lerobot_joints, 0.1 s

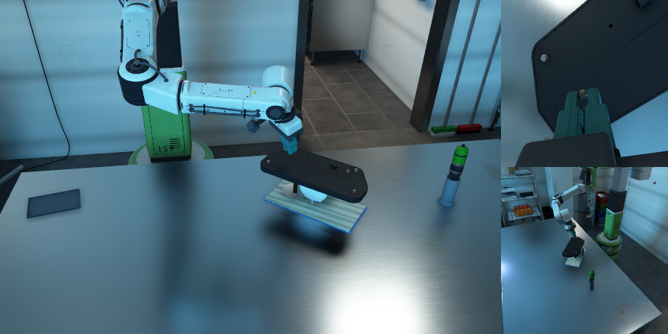R joints 7 71 -91 85 -92 76 143, 673 375 194, -23 25 -94, 91 40 -12, 8. Torso joints 497. Base. Camera 1736 108 844, -83 12 -55, 14 99 0
{"j1.pos": 7.4, "j2.pos": 71.0, "j3.pos": -91.5, "j4.pos": 84.8, "j5.pos": -92.3, "j6.pos": 75.9, "j7.pos": 143.0, "grip.pos": 9, "t1.pos": 497.4, "forward.pos": 0.0, "left.pos": 0.0, "turn_left.pos": 0.0}

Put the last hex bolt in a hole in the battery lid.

{"j1.pos": 0.8, "j2.pos": 71.3, "j3.pos": -90.0, "j4.pos": 79.1, "j5.pos": -93.8, "j6.pos": 72.5, "j7.pos": 139.6, "grip.pos": 6, "t1.pos": 497.4, "forward.pos": 0.1, "left.pos": -0.2, "turn_left.pos": 0.0}
